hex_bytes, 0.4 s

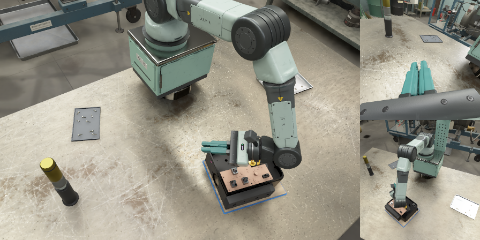R 130 679 417, -93 30 19, 8 -35 93, 6. Camera 829, 6 80 60, 100 -8 0

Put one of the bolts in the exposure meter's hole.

6088403C8B639EA8D2FF8
